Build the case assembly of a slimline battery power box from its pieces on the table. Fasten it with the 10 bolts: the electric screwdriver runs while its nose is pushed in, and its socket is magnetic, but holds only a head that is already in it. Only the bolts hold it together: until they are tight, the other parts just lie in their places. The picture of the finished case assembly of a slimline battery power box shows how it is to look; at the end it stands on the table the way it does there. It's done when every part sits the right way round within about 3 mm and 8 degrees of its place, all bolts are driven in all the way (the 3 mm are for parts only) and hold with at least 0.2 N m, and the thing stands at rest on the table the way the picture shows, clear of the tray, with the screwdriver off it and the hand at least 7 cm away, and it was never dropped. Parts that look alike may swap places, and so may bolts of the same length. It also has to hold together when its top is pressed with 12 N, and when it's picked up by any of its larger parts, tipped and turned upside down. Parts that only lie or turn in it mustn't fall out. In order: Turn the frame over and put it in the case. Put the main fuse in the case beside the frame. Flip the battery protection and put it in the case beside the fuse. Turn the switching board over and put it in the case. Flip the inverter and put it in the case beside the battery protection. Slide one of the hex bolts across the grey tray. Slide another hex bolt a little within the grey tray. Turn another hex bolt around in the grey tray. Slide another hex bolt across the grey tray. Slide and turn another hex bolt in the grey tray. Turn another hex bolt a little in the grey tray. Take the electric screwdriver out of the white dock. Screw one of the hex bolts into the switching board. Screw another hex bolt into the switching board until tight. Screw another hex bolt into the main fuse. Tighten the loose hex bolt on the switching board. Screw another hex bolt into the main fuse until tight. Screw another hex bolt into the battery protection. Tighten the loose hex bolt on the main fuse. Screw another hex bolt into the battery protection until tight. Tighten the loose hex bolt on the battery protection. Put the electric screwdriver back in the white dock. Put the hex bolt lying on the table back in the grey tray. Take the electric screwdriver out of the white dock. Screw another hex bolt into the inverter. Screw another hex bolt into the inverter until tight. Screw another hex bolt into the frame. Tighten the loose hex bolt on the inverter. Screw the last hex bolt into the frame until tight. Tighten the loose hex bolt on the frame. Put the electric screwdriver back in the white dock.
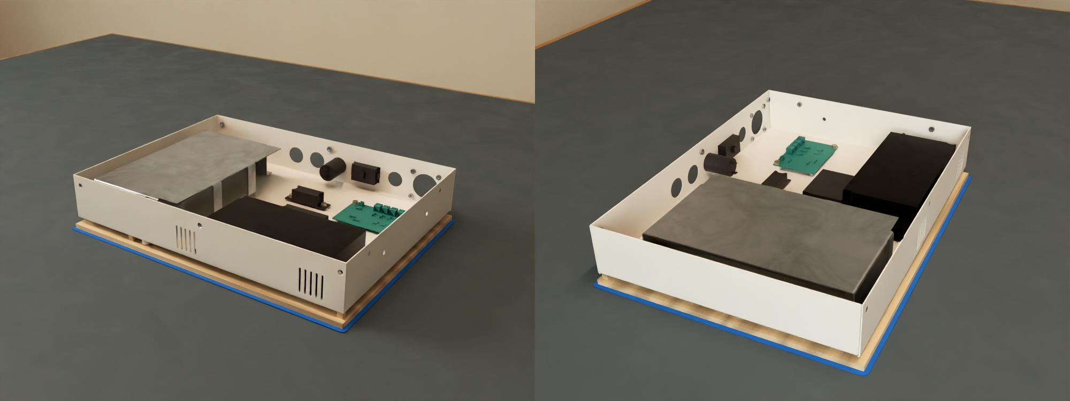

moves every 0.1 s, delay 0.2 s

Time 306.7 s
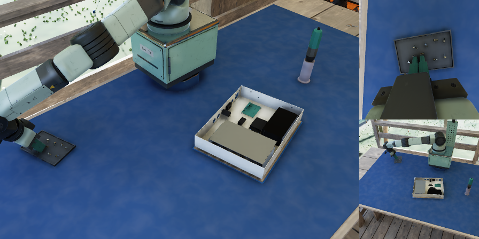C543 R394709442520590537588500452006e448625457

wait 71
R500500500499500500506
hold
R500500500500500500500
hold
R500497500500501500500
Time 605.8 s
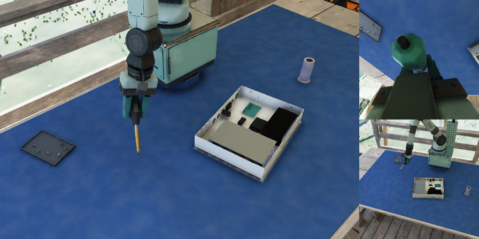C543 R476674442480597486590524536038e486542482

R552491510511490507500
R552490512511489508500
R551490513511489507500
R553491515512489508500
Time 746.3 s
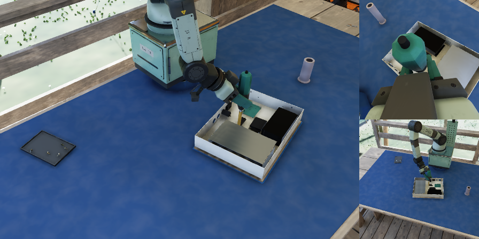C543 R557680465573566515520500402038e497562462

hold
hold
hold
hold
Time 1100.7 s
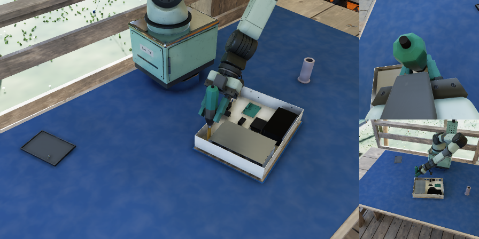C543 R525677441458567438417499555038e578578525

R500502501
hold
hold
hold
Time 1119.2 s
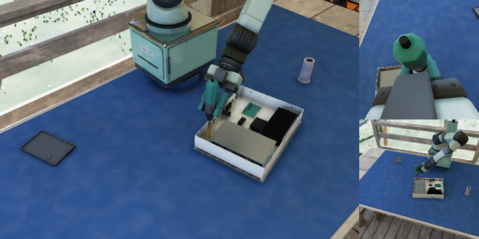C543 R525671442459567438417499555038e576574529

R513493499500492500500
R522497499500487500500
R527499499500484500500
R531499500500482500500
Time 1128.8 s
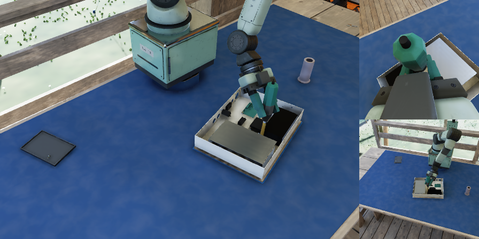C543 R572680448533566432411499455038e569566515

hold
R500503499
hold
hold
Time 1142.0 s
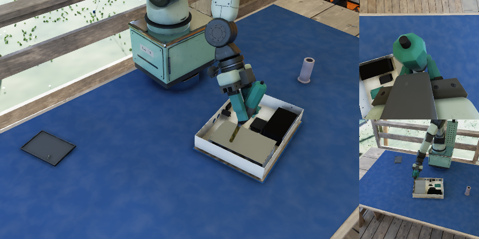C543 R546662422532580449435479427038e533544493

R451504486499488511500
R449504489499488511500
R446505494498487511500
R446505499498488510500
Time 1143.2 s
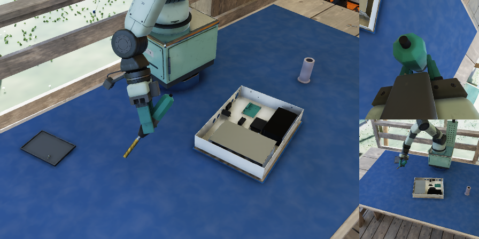C543 R479669422519586453496453412038e510552472

R452505522495490507500
R453505523495490507500
R455506524495491507500e468516486
R453506526495491507500
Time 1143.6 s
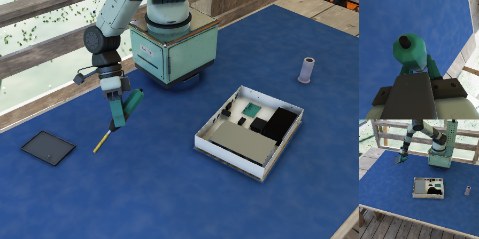C543 R459672431517585450514447416038e498557466

R454507528495491506500
R456507528495491505500
R457511530494490505500
R461518528494490506500e451531494
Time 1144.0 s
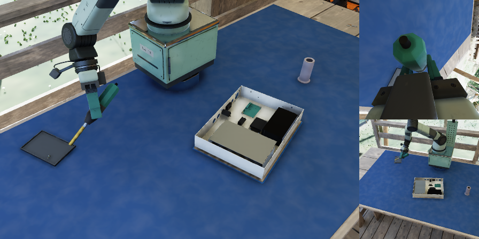C543 R440675443517582445530443424038e480564461

R464526527493490506500
R472533520494491505500
R478537515494492504500
R485535512495493503500
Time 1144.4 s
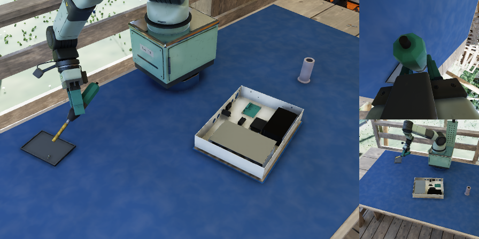C543 R425686454519578440545439435038e460579460

R490529510496495503500
R494522506e487525499
R497515503499499501500
R499507502
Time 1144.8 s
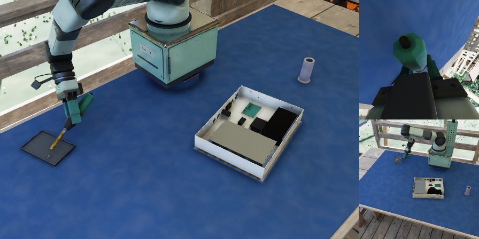C543 R420699458521575437552437442038e449593460

hold
hold
R500499500
hold
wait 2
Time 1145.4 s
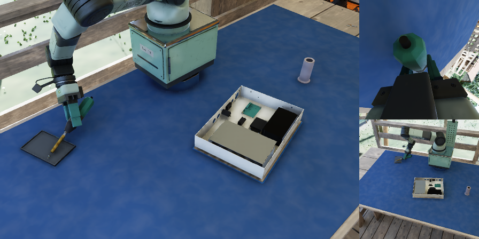C543 R420701458520575437553437443038e448595460

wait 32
R499499500501499501500
R499500500504497505500
R499501500506496509500
R499501501506496510500
R499500501506496510500
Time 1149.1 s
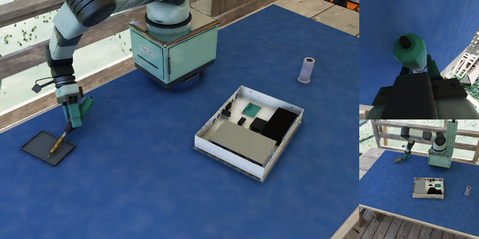C543 R419701458517579441559444442038e452595458

R498499500506496510500
R499500499505496508500
R499502499503498505500
R499503498
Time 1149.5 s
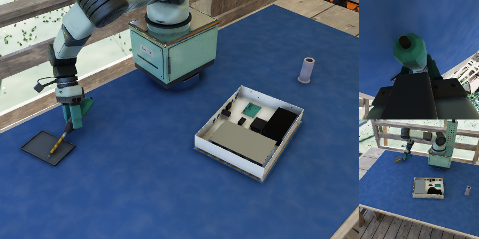C543 R419702458509586449570458442038e460593454

R499502497
R498500496
R496500494
R496500494
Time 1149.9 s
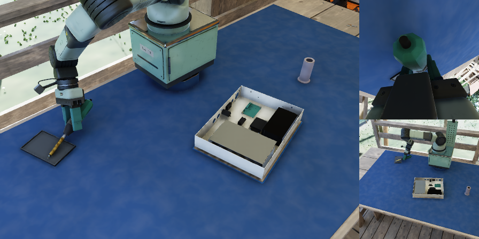C543 R418703457507586449570459442038e461594454

R497500496
R498500498
hold
hold
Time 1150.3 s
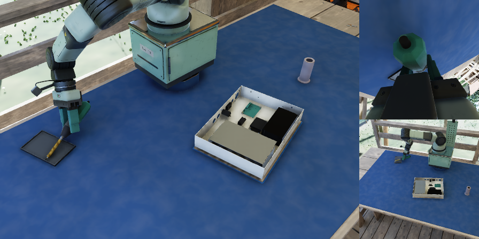C543 R417703455507586449571459442038e460594454

R502499503
R503498505
R504495507
R504494507
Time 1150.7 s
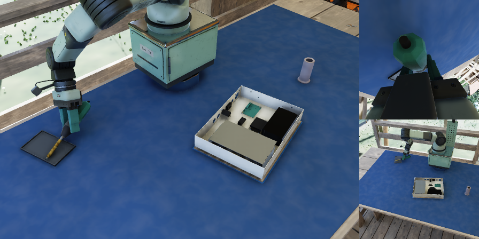C543 R417703456508586449570459442038e461594454

hold
hold
hold
hold
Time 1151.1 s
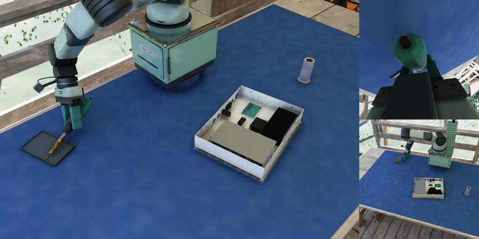C543 R418701457508586450570460442038e461593454

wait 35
R501499499502500502500
R502499497505501506500
R502500496506502509500
R502500495507502510500
R502501495505501508500
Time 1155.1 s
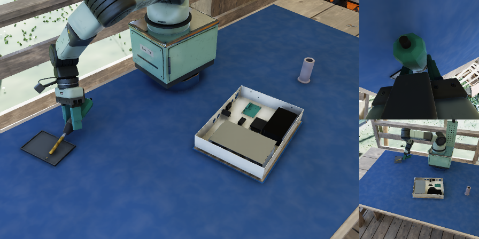C543 R419702456502589454572466439038e467592452

R500502496
R499502498
R498501498
R498501498
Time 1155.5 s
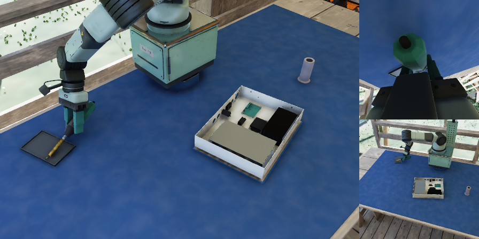C543 R419703455494591458574476437038e473592450

R498500498501500500500
R499500499
hold
hold
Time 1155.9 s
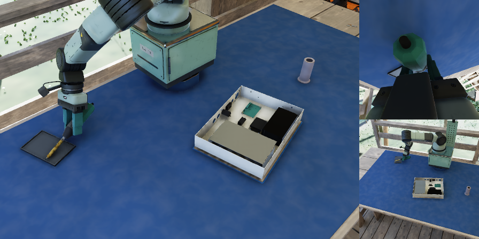C543 R418703453493591458574476437038e474592450

R502499502
R504497505
R505495507
R504494506
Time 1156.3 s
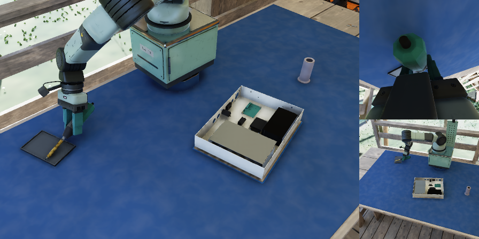C543 R419703454493591459574477437038e474592450

hold
R501498501
hold
hold
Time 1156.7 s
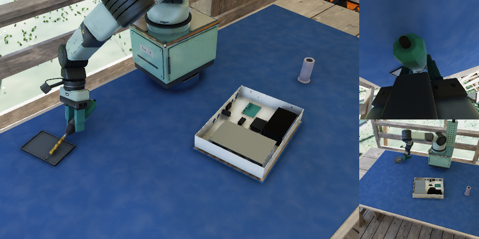C543 R420701456493591459574477437038e474591450

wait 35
R500499499498502497500e495503501
R500499498494504492500
R500499498492506489500
R500499498491506488500
R501499497491506488500
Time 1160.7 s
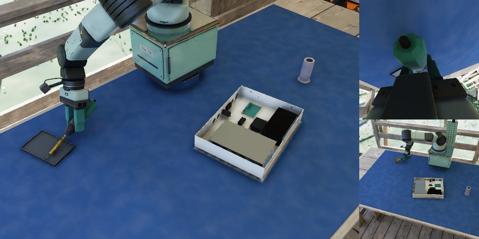C543 R420701455498589454569468435038e468591452

R501499497491507488500
R500500497493505491500
R498501498
R498502497
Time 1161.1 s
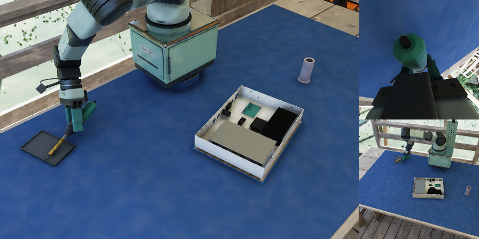C543 R421701454508581443555449435038e458592455

R498502498
R498500498
R498500498
R498499498
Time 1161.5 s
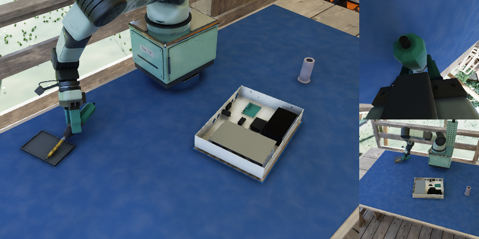C543 R420702453509580441554447435038e457593456

hold
R500499501
R502499502
R504497505
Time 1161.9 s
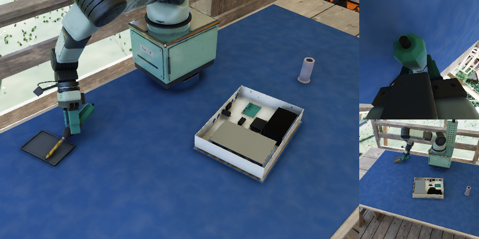C543 R419702452509581441554447435038e457593456

R506494507
R505494506
R502497503
hold
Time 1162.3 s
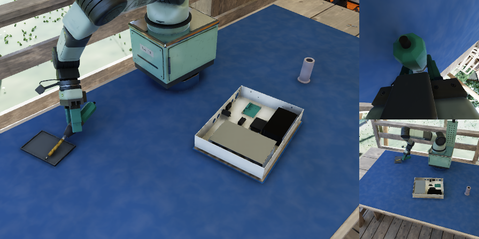C543 R421701454509581441554447435038e457592456

hold
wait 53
R500498500
R498494501502497498500
R495490503504493497500
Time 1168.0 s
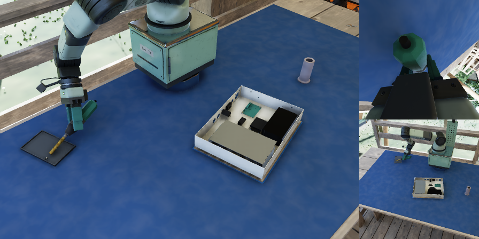C543 R421701455509581441554447435038e457592456

R490488504506489496500
R488487505508486495500
R487486504510485495500
R486486503510485495500
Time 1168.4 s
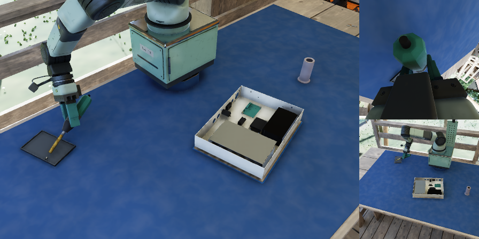C543 R418697456522584451561449439038e456589457

R486487501510484496500
R486488500510484497500
R486488498510484497500e499511497
R486488498511485498500
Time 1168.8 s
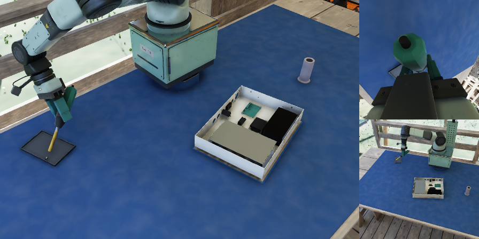C543 R412691457536588471571453447038e454591458

R487489496511485498500
R487488494511484499500
R488490494511484500500
R488490493510484501500
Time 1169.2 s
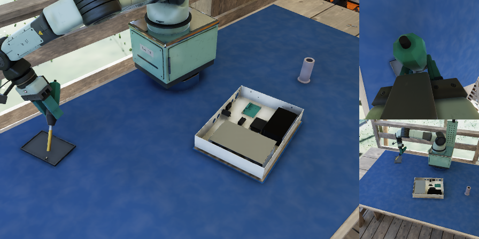C543 R406687455543590494581459458038e454596456

R489491492510485501500
R491491490511485501500
R492493489511484502500
R492493488510484503500
